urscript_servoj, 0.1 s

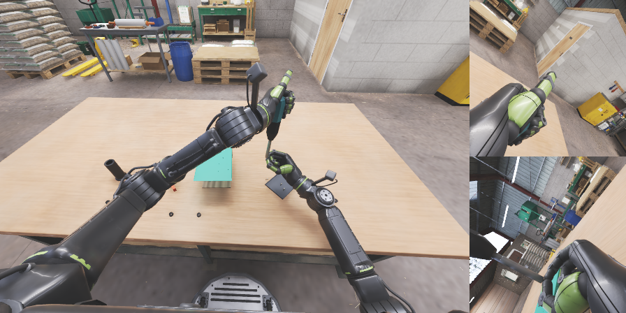R joints 5 22 -13 99 117 -30 7, 494 -90 943, 11 97 21, 99 -12 1, 0, tips 18 39 106, 19 51 108, 7 44 67, -10 42 60, -22 40 54. L joints 58 8 -54 109 15 -57 124, 505 -163 1154, 18 -97 -13, -98 -19 1, 0, tips 65 -96 80, 23 -35 66, 5 -34 70, -11 -34 72, -28 -40 76. Torso joints 399. Base. Head 2 47. Camera 102 2 1368, 68 2 -73, 3 -100 0
servoj([0.0812, 0.3808, -0.2209, 1.7326, 2.0497, -0.5272, 0.1189]) # right
rq_move(255) # right
set_thumb([0.018, 0.039, 0.106]) # right
set_index([0.019, 0.051, 0.108]) # right
set_middle([0.007, 0.044, 0.067]) # right
set_ring([-0.010, 0.042, 0.060]) # right
set_little([-0.022, 0.040, 0.054]) # right
servoj([1.0189, 0.1399, -0.9390, 1.9097, 0.2565, -1.0006, 2.1725]) # left
rq_move(255) # left
set_thumb([0.065, -0.096, 0.080]) # left
set_index([0.023, -0.035, 0.066]) # left
set_middle([0.005, -0.034, 0.070]) # left
set_ring([-0.011, -0.034, 0.072]) # left
set_little([-0.028, -0.040, 0.076]) # left
set_torso([0.399])
set_base([0.000, 0.000, 0.0000])
set_head([0.0337, 0.8189])

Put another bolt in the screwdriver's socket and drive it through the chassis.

servoj([0.0821, 0.3866, -0.2262, 1.7329, 2.0576, -0.5227, 0.1152]) # right
set_thumb([0.018, 0.042, 0.105]) # right
set_index([0.020, 0.049, 0.106]) # right
set_little([-0.021, 0.040, 0.053]) # right
servoj([1.0445, 0.1343, -0.9307, 1.9114, 0.2813, -1.0292, 2.1651]) # left
set_index([0.022, -0.037, 0.062]) # left
set_middle([0.005, -0.037, 0.064]) # left
set_ring([-0.011, -0.035, 0.067]) # left
set_little([-0.028, -0.040, 0.074]) # left
set_base([0.000, 0.000, -0.0002])
